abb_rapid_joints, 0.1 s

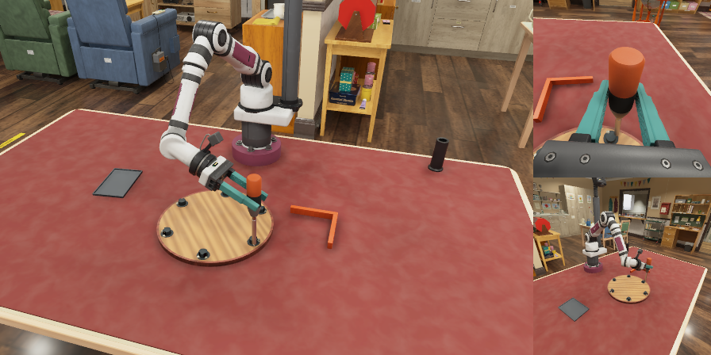R joints 10 51 94 52 86 13, 472 145 156, 16 91 -38, 98 -17 0, 34. Camera 1225 368 724, -81 -22 -54, -27 96 1
MoveAbsJ [10.1,50.5,93.5,51.6,85.6,13.2], vmax, fine, tool0;
g_MoveTo 34.4;

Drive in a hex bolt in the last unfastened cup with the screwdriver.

MoveAbsJ [10.1,50.8,93.4,51.6,85.5,12.9], vmax, fine, tool0;
g_MoveTo 24.6;
